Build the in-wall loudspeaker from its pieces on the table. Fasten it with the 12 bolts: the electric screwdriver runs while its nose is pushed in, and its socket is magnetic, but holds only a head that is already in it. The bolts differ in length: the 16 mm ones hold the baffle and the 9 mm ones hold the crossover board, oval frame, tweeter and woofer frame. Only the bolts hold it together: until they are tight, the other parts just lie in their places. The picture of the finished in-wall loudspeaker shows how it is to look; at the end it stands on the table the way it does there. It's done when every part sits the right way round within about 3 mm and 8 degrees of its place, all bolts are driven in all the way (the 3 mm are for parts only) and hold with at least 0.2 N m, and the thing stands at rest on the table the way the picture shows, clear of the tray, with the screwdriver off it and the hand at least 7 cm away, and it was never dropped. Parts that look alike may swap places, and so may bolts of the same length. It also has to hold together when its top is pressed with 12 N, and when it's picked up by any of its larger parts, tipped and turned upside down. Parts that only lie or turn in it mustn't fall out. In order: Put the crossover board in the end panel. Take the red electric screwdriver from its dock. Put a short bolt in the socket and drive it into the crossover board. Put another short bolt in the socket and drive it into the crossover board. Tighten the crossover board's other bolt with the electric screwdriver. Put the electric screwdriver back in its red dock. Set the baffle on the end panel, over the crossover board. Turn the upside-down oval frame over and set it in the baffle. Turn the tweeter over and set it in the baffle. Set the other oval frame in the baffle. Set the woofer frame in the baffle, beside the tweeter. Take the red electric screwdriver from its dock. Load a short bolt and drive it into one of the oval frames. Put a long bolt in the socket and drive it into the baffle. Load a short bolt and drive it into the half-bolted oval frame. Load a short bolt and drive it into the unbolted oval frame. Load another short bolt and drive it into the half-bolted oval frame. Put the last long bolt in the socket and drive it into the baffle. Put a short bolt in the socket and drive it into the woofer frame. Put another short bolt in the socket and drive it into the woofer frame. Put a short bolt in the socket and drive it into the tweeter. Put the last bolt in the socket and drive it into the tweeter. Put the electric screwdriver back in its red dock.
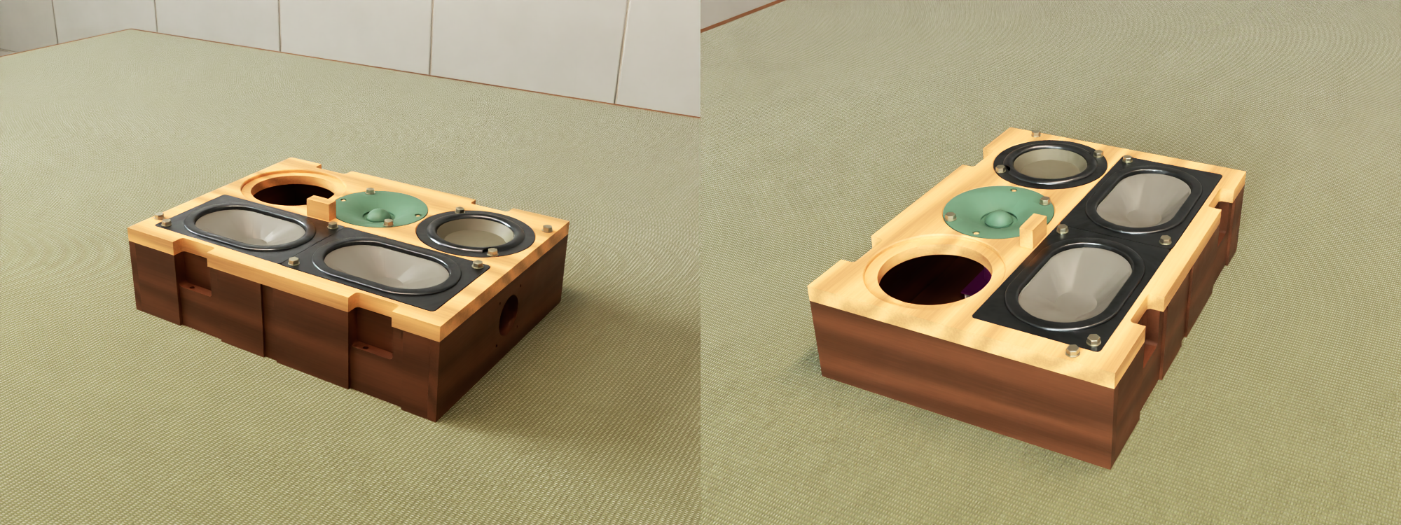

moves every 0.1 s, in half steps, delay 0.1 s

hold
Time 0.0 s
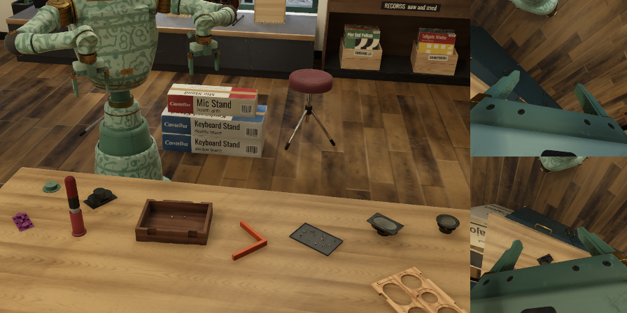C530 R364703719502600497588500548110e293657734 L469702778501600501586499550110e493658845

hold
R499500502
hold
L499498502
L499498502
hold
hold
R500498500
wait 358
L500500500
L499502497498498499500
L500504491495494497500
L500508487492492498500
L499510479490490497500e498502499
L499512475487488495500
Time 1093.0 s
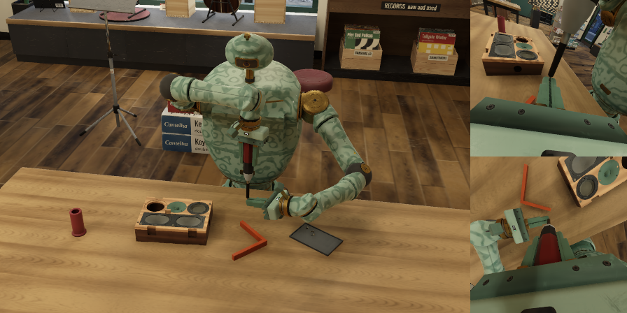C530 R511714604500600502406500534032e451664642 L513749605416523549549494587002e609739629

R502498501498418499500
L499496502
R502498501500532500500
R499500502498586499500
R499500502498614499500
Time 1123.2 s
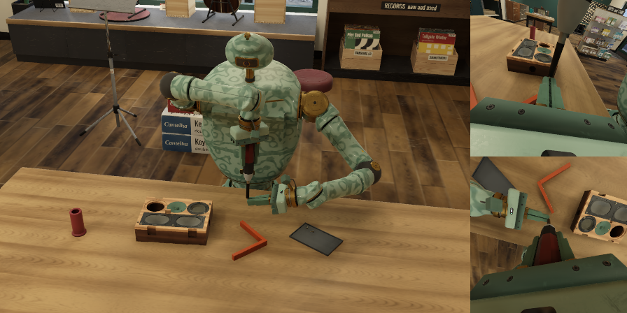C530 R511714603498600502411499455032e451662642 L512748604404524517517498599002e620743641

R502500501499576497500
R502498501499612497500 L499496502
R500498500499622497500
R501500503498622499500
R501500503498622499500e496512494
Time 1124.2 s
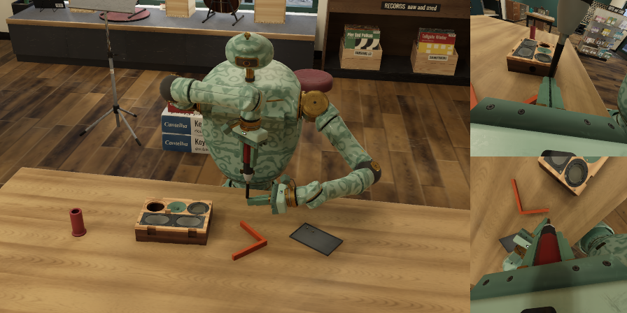C530 R511714604501600501432500573032e451664641 L512748604404524517517498599002e620743641

hold
R501498503498500499490
R501494503
R501492503
hold
hold
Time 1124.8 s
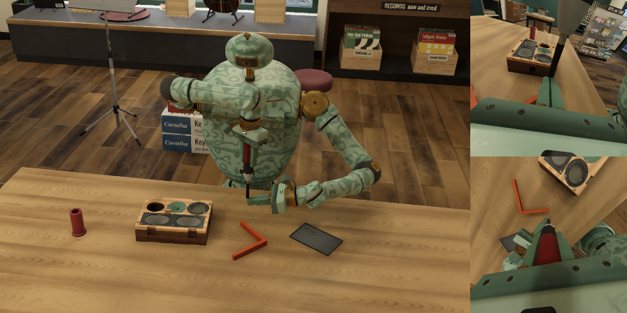C530 R512714605501600501432500573032e451664642 L512748604404523517517498598002e620743641

hold
hold
hold
hold
hold
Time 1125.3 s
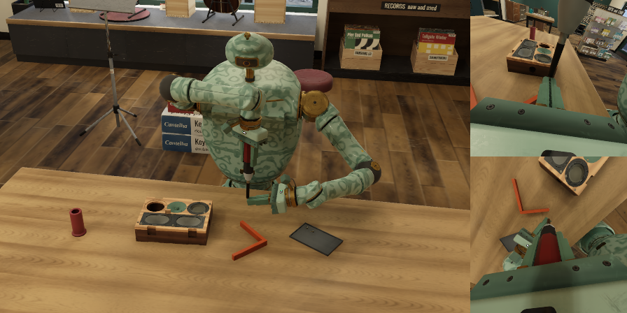C530 R512713605501600501432500573032e451664642 L512748604404523517517498598002e620743641

hold
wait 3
R501496503500500500504
R501494503
L500498504513500497500
L503498508539500493500
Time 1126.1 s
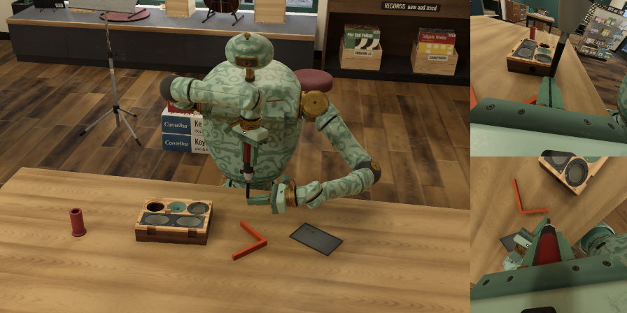C530 R512713605501600501432500573032e451664642 L512748604404523518517495598002e620743641

L502498510554500492500
R499500502 L502496510551502493500
R501502503 L501496507537502494500
R499502502
R500502500500474500500
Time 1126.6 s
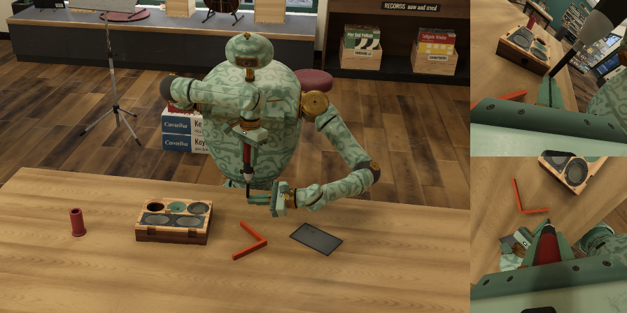C530 R512714605501600501432500573032e451664641 L513747605406521527516459590002e619742639

R500500500498428499500 L499498502500500500500
R500500500498392499500
R501498498498380499500
R502498496498380499500 L499496502497500501500
R503498499498380499500 L499498502493500501500
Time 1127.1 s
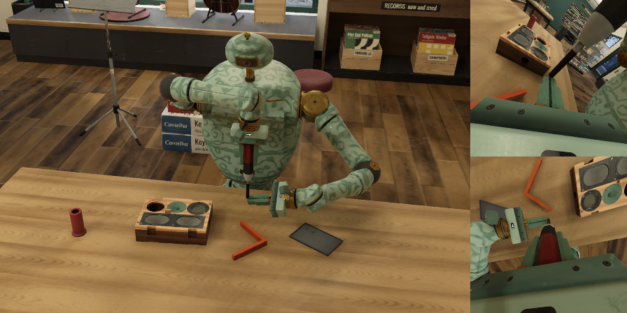C530 R511714604499600503400499505032e451664642 L513748605406521526516459590002e619742638

R503498499497404496500 L499498502485500503500
R503498499497450496500 L497498501477500506500
R500498500496512498500 L498498499472502506500
R500498500496572498500 L496498498468502506500
R500498500496608498500 L496498498466500505500
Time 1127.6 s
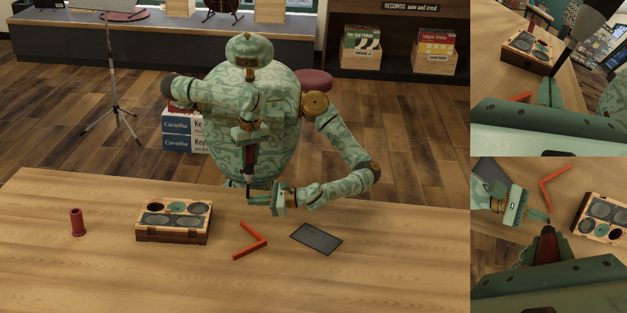C530 R511714603498600502406499465032e452663642 L513748605405523523517476596002e620742639

R499498502498620499500 L498498499468500506500
R501498503498622499500 L500496500475500505500
R499498502498622499500 L500498500485500503500
R499498502498596499500
R502498501497550501500 L500498500497500501500
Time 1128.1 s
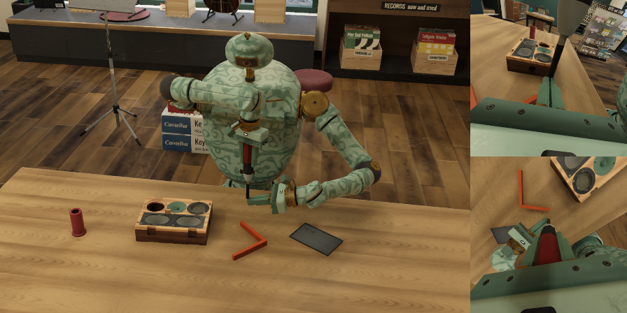C530 R511714604501600502423500564032e451664642 L512748604404524517517497598002e620743641

R502496501499488502500
R502496501500430500500
R501498503498392499500
R502498501498380499500
R502498501500380500500
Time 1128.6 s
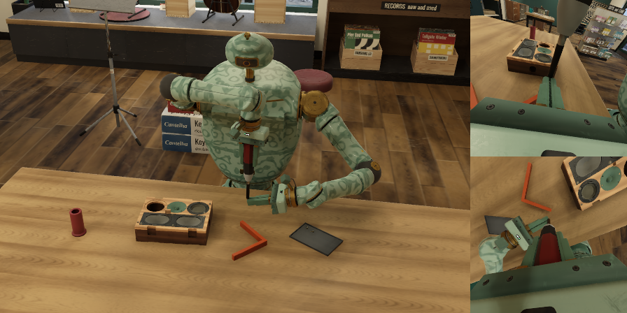C530 R511714604500600501404500527032e451663642 L512748604404524517517498598002e620743641

R502498501501380498500
R501498503499404497500
R501498503499450497500
hold
hold
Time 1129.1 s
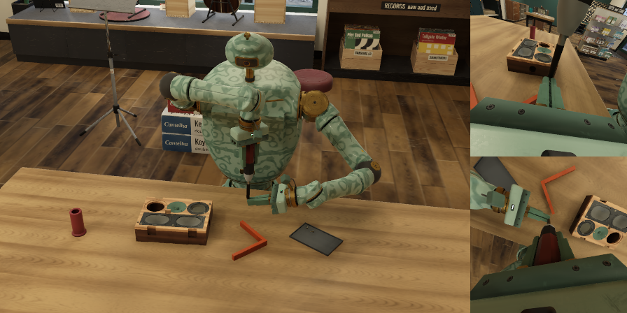C530 R511714603499600501412499453032e451663642 L513748604404524517517498598002e620743641

hold
hold
R502498501499500497490
R502496501
R502494501
hold
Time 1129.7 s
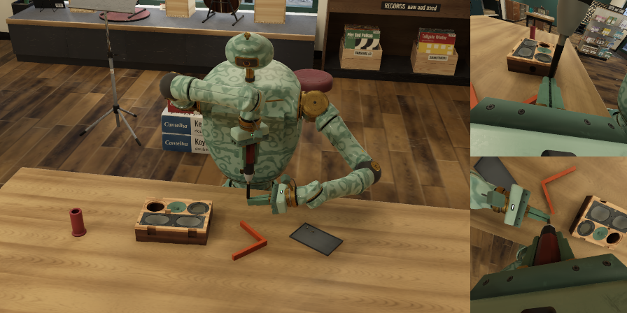C530 R511714603499600501412499453032e451663642 L513748604404524517517498598002e620743641

hold
R499496502500500500500 L499500502
hold
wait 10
R501494503
R501492503500502500500
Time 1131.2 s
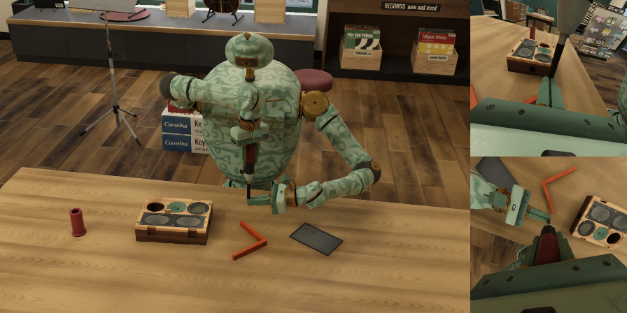C530 R511714603499600501412500453032e451663642 L512748604404524517517498598002e620743641

R499490502500508500500
R496490503500522500500
R494490504500542500500
R491494504500560500500
R490496506500568500500
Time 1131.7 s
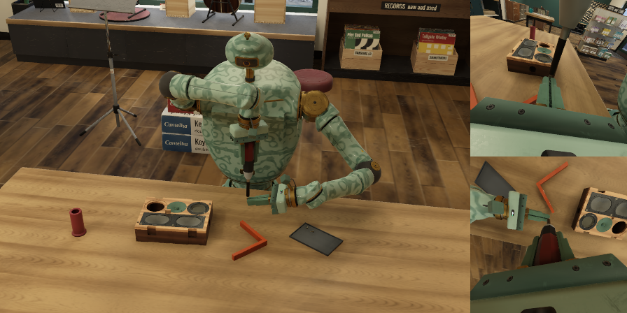C530 R510712603500600502402500480032e450662643 L512748604404524517517498598002e620743641

R492498507500564500500
R495496506499548502500
R495496504500528500500
R498496504500512500500
hold
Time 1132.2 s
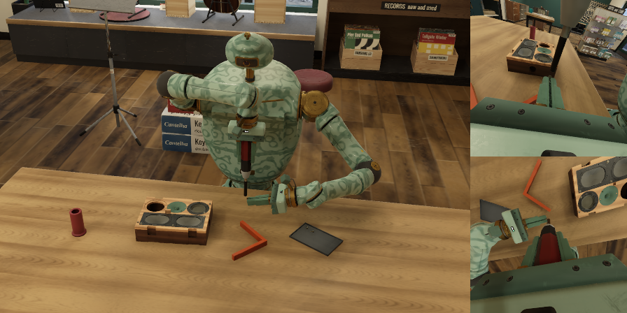C530 R509712605501600501401500516032e449662643 L512748604404524517517498598002e620743641

hold
hold
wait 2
L501498503510500498500
L500498504522500496500
L501498507537500494500
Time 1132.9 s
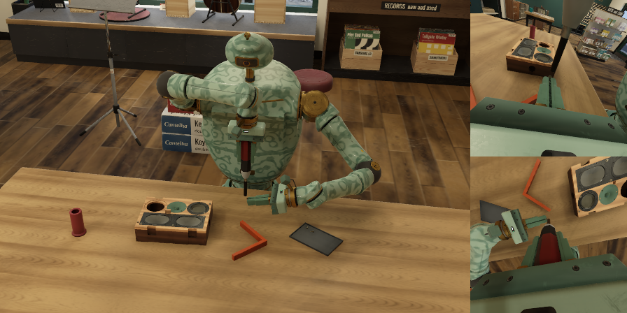C530 R509712605500600501401500516032e449662643 L512748604405524519517490598002e620743640

L500498509547500492500
L501496507544500493500
L501496507532500494500
L500498504517502498500
hold
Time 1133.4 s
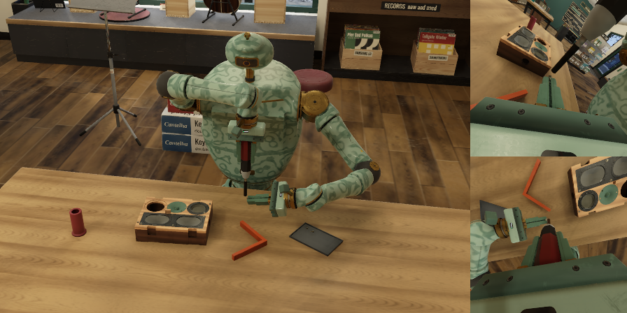C530 R509712605500600501401500516032e449662643 L513747605406521526516460590002e619742639

hold
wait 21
R499496502500500500504
R504498500500480500500
R513502497500446500500
R513506496500420500500
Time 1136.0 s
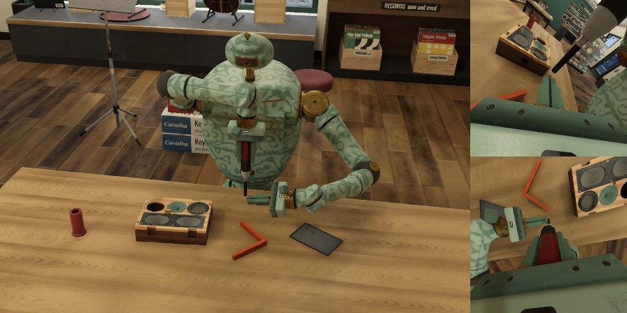C530 R509712604500600502400500506032e450662643 L512748605406521527517459590002e618742638

R508506497500410500500 L501498503
R502504501498460499500
R499500502498542499500
R498498499498600499500
R498498499498620499500
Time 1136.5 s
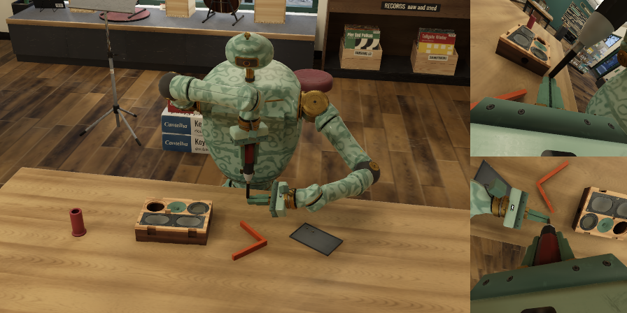C530 R511714603500600502403500477032e451663642 L513748605406521527516459590002e619742638

R498498499497622501500e500508496 L499496502498500499500
R498496499497620501500 L499496502493500501500
R498498499497590501500 L500498500485500503500
R500498500497544501500 L500500500477500506500
R500498500499482502500 L501498498470500505500
